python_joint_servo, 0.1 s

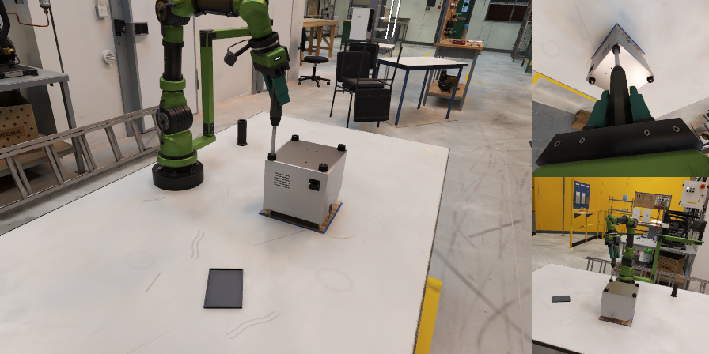R joints 11 0 -5 90 -130 -99 139, 373 -26 348, 20 29 -94, -82 58 0, 33. Camera 752 -830 563, -40 80 -45, 88 47 5
arm.servo_j([0.183, 0.005, -0.080, 1.572, -2.269, -1.737, 2.434])
arm.gripper.move(0.033)

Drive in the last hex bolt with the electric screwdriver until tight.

arm.servo_j([0.183, 0.010, -0.080, 1.525, -2.248, -1.791, 2.474])
arm.gripper.move(0.000)
